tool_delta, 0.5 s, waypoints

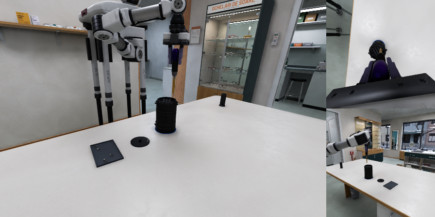R 57 32 746, 0 100 1, 94 0 -34, 35. Base. Camera 377, 1 34 94, 100 -3 0

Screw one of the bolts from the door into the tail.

R500499511500500499490 B500500500
